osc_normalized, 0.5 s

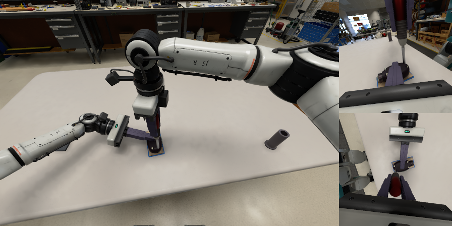R 410 48 175, 0 0 -100, 98 -18 0, 30. L 446 72 57, -8 -95 -31, -100 9 0, 0. Base. Head 0 47. Camera 149 0 534, 68 0 -73, 0 -100 0

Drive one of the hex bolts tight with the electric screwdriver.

[0.000, 0.000, -0.004, 0.000, 0.000, 0.000, 1.00, 0.000, 0.000, 0.000, 0.000, 0.000, 0.000, 1.00, 0.000, 0.000, 0.000, 0.000, 0.000]
